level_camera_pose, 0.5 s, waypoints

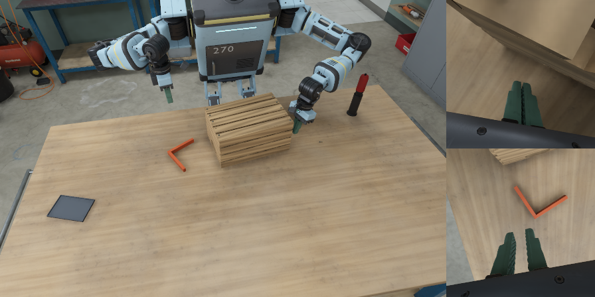R -237 667 906, 3 100 0, 28 -1 -96, 16. L 275 875 921, -18 98 -11, -50 0 87, 2. Base. Camera 931, -3 73 69, 100 4 0
R441667476503600500528499404016 L569719480482598489450500587002 B500500500

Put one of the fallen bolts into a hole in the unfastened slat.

R464668478516599498516496401016 L570685480482598492444496583000
